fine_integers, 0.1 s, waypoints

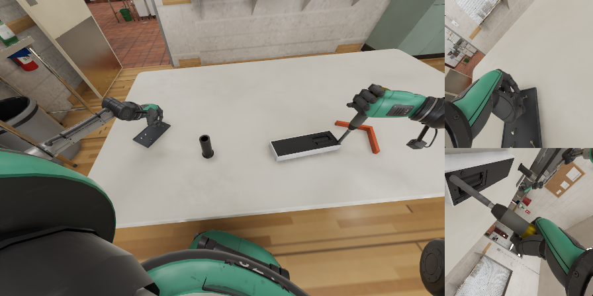R 658 -213 197, 86 50 -13, -51 86 -8, 0, tips 37 65 102, 20 35 71, 5 34 70, -9 31 66, -22 30 63. L 497 490 23, 9 1 -100, -98 -18 -9, 1, tips 17 -35 106, 18 -59 108, 6 -43 74, -10 -40 66, -22 -39 59. Base. Head 20 46. Camera 138 28 499, 54 24 -81, 34 -94 -5
65809,-21332,19674,-5120,16302,3342,0,3652,6529,10165,1967,3508,7102,546,3429,7040,-905,3081,6574,-2169,3003,6291,49724,49001,2305,-23591,19688,-937,116,1746,-3475,10611,1840,-5874,10796,603,-4307,7411,-1002,-4020,6628,-2157,-3929,5941,0,0,0,3475,8031

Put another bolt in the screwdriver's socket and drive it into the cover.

66132,-20786,18099,-5061,16188,3385,0,3405,7147,9768,2163,4510,5806,452,4515,5733,-998,4185,5085,-2183,3899,4392,49794,48932,2320,-23610,19721,-947,133,1747,-3480,10657,1831,-5884,10801,595,-4311,7425,-1007,-4027,6577,-2109,-3910,5929,-1,2,3,3432,8043
